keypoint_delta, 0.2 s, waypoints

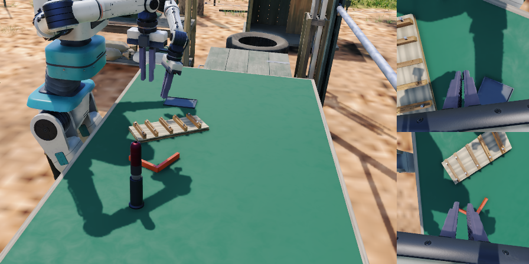R -148 551 1425, 0 100 1, 97 0 -24, 18. L -108 756 1748, -21 97 -9, -39 0 92, 6. Base. Camera 1598, 3 47 88, 100 -6 0

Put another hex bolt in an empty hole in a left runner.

R500500500 L488496475523504506514503515 B500500500
